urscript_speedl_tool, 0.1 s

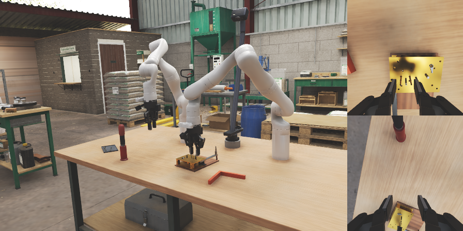R -139 322 1527, 0 100 0, 37 0 93, 52. L 89 444 1398, 0 100 1, -70 -1 72, 37. Camera 1297, -1 18 98, 100 5 0

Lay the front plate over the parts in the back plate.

speedl(in_tool([0.000, 0.000, 0.000, 0.00, 0.00, 0.00]), a=5) # right
rq_move(101) # right
speedl(in_tool([-0.001, 0.000, -0.070, 0.00, 0.00, 0.00]), a=5) # left
rq_move(146) # left
